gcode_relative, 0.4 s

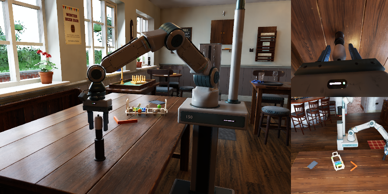R 556 -383 143, 0 0 -100, 3 -100 0, 56. Base. Camera 1313 100 444, -92 -33 -19, -34 94 0

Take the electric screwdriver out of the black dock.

G91 G1 X-1.1 Y-0.1 Z-2.8 A0.0 B0.0 C0.0 S15.9
